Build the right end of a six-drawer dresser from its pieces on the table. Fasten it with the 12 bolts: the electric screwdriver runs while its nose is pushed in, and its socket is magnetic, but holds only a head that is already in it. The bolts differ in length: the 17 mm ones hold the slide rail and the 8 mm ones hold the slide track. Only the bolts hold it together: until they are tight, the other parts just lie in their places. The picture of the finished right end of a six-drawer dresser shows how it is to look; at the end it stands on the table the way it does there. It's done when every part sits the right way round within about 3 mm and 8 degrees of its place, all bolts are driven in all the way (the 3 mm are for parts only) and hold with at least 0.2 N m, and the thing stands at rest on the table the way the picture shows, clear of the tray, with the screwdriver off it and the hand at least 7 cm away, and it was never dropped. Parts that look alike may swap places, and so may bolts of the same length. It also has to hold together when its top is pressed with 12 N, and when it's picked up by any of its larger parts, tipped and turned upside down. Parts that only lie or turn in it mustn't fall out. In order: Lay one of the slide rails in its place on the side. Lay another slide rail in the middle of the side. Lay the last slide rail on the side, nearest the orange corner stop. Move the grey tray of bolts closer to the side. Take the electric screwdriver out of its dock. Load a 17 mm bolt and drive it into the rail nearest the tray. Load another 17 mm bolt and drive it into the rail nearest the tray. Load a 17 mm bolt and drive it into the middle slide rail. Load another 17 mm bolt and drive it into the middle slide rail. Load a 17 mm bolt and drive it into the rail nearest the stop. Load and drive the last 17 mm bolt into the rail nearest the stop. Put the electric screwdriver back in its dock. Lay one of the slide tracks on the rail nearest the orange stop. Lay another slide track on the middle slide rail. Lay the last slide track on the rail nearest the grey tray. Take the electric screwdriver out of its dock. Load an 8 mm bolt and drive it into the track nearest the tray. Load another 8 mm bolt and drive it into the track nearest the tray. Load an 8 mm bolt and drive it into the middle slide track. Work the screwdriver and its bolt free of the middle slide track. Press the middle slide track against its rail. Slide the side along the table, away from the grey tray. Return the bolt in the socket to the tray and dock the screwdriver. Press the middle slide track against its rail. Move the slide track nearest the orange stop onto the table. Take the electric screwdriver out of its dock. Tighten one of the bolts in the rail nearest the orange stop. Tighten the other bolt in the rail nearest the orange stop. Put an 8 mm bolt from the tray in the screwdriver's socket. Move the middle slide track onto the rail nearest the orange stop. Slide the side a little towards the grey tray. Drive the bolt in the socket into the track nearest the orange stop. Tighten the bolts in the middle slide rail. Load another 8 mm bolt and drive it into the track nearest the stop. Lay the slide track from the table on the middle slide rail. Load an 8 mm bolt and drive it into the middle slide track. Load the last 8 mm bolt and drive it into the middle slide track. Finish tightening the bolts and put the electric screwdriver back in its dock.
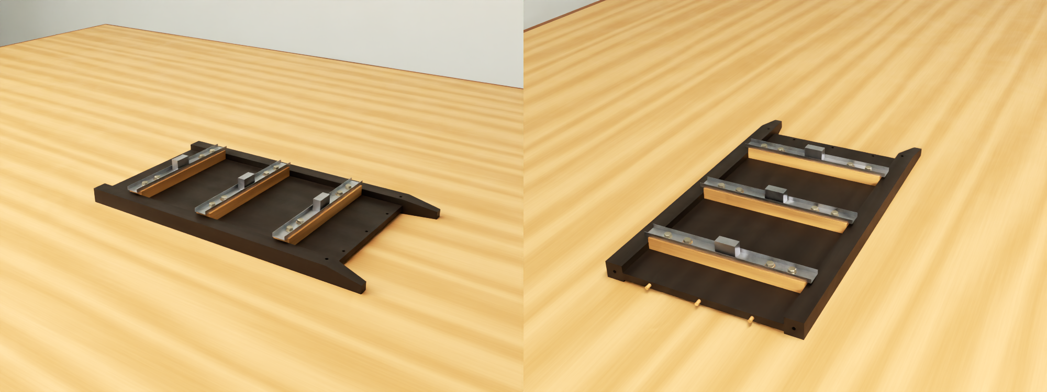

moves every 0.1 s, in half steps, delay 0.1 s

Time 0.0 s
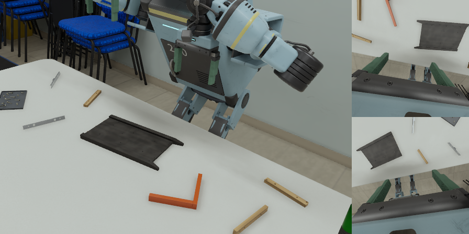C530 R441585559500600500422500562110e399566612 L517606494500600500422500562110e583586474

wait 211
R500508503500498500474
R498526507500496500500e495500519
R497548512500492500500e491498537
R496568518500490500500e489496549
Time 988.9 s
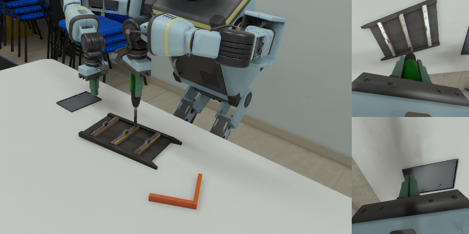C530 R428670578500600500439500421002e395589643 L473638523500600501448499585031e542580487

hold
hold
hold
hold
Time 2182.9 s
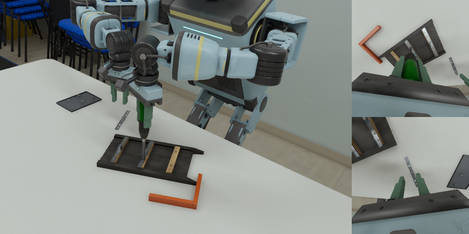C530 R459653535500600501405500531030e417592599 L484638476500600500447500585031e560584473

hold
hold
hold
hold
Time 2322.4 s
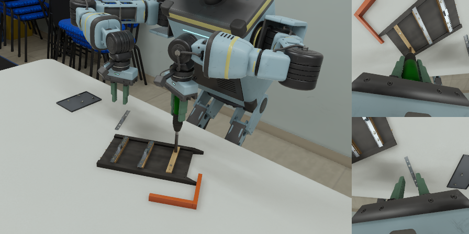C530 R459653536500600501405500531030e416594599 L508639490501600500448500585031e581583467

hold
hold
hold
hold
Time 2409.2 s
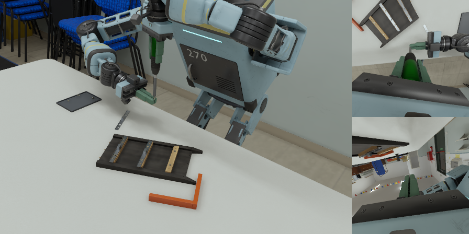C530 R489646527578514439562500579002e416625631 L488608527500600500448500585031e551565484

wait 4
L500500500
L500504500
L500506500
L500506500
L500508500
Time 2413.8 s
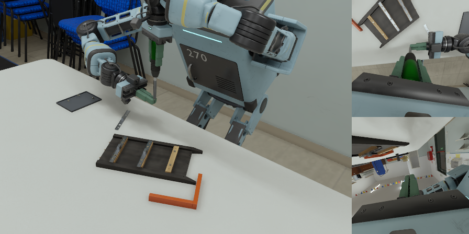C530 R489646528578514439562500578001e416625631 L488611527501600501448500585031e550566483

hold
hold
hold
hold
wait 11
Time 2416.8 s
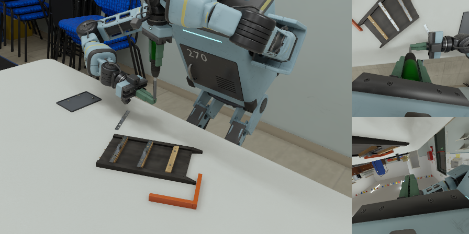C530 R489646528578514439562500578001e416625631 L488611527501600501448500585031e550566483

hold
hold
hold
hold
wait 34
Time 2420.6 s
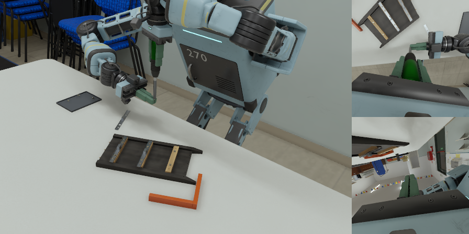C530 R489646528578514439562500578001e416625631 L488611527501600501448500585031e550566483

hold
hold
hold
hold
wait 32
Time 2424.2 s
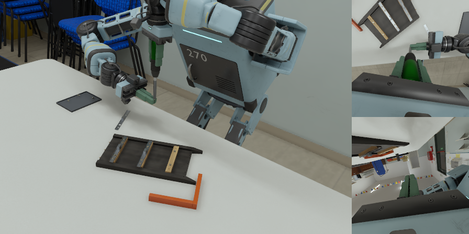C530 R489646528578514439562500578001e416625631 L488611527501600501448500585031e550566483

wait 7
R500500500500500500514
R500500500500500500508
hold
hold
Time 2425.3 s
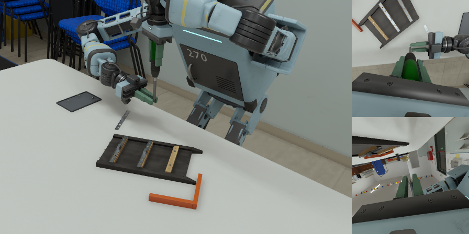C530 R489646528578514439562500578008e416625631 L488611527500600500448500585031e551566483

R498500501
R487496510e496490511
R473492521500500503540 Le504494502
R454488536497498512540
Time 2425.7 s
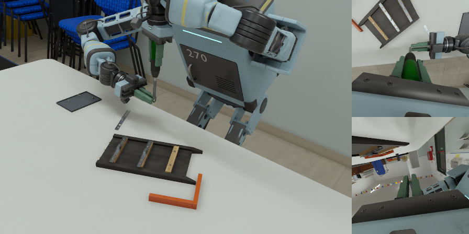C530 R487645529578514439562500578009e416624632 L488611527500600500448500585031e551566483

R440488550494494528540 L502498499
R433490558488488550539 L498502484
R433496558484480571500 L494508464
R436502555483472582500 L490516439
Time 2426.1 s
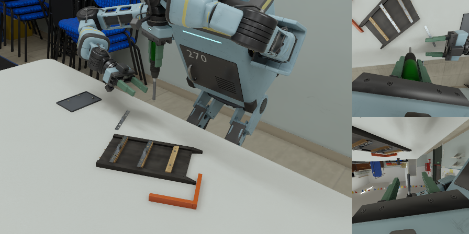C530 R475643540575531442554522581067e414614643 L488611524500600500448500585031e551566483

R438506554486466585500e500438533 L486520417
R436506555489458583500 L486526404
R436502555492452580500 L487528403
R435502556497446576500 L489528402
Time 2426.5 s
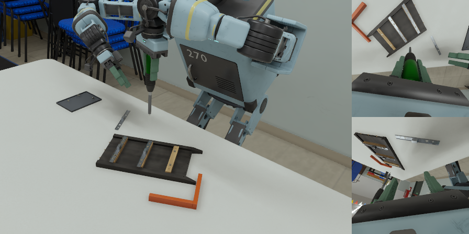C530 R461644552559567455508551586070e414601651 L485617506501600500448500585031e555571478

R432500556501442573500 L491524401e517518486
R432498556506436569500 L492526402
R435498556511432565500 L490528406
R438498557519430559500e495478484 L490536413
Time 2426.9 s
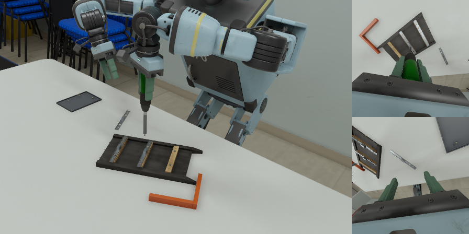C530 R447644564532592476446539575070e414596653 L483623485501600500448500585031e558576475

R441496554522434554500 L489540425
R452496543521444540500 L491544453
R466498532518458526500 L495544481
R481500518512476516500 L498528497
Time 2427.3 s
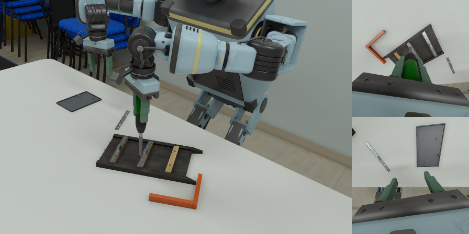C530 R435643574505600497411506546070e413592651 L481632472501600500448500585031e558582474

R492500506
hold
hold
hold
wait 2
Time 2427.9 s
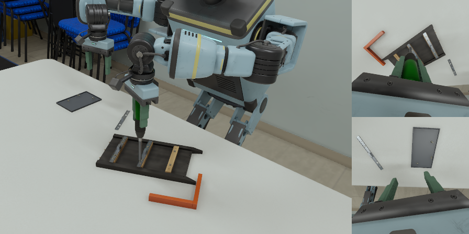C530 R433643576500600501408500540070e413592649 L481634472500600500448500585031e558584474

hold
hold
hold
hold
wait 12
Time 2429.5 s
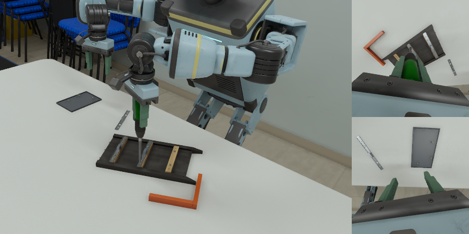C530 R433643576500600501408500540070e413592649 L481634472500600500448500585031e558584474

hold
hold
hold
hold
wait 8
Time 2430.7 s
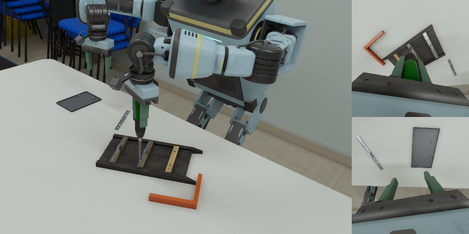C530 R433643576500600501408500540070e413592649 L481634472500600500448500585031e558584474

hold
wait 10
L502498503
L505496503
L505498503
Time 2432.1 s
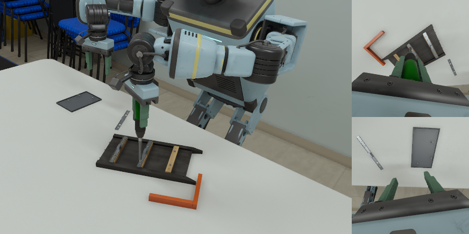C530 R433643576500600501408500540070e413592649 L481634472501600500448500585031e558584474

L501502502
L500506503
hold
hold
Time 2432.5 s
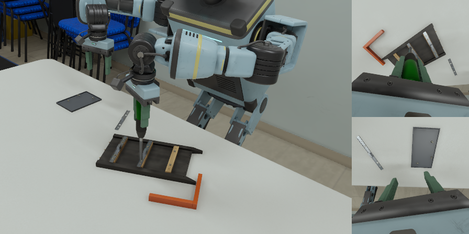C530 R433643576500600501408500540070e413592649 L482635473500600500448500585031e558584474

L500500500
hold
hold
hold
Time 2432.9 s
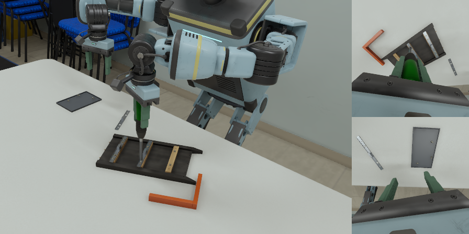C530 R433643576500600501408500540070e413592649 L482635473500600500448500585031e558584474

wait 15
L500500497
L499504496
L499506496
L499504496
hold
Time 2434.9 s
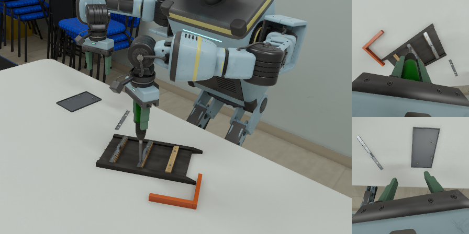C530 R433643576500600501408500540070e413592649 L482637472501600500448500585031e558585474

L500498500
hold
hold
hold
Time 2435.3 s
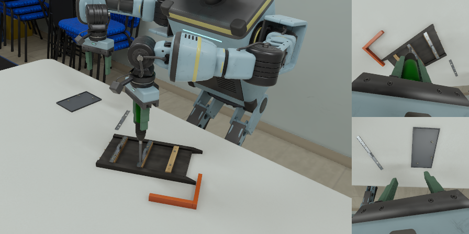C530 R433643576500600501408500540070e413592649 L481637472500600500448500585031e558585474

hold
hold
hold
hold
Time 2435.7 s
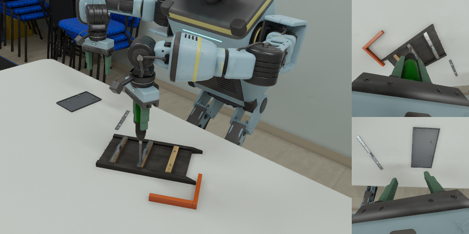C530 R433643576500600501408500540070e413592649 L481637472500600500448500585031e558585474

hold
hold
hold
hold
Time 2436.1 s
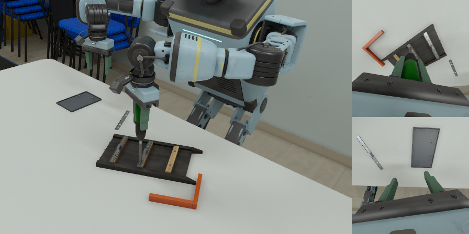C530 R433643576500600501408500540070e413592649 L481637472500600500448500585031e558585474

hold
hold
hold
hold
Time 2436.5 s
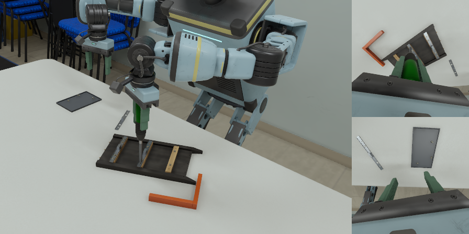C530 R433643576500600501408500540070e413592649 L481637472500600500448500585031e558585474

hold
hold
hold
hold
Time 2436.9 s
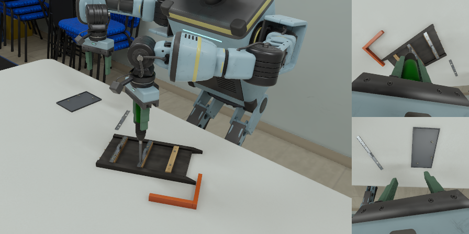C530 R433643576500600501408500540070e413592649 L481637472500600500448500585031e558585474

hold
hold
hold
hold
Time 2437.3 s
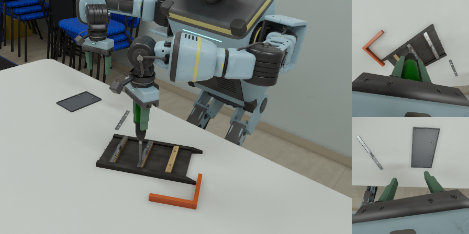C530 R433643576500600501408500540070e413592649 L481637472500600500448500585031e558585474

hold
hold
hold
hold
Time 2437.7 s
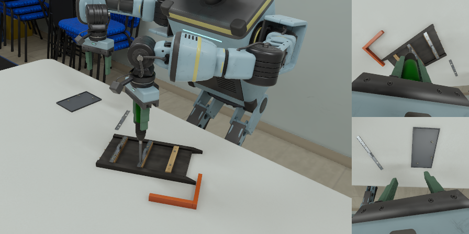C530 R433643576500600501408500540070e413592649 L481637472500600500448500585031e558585474

hold
hold
hold
hold
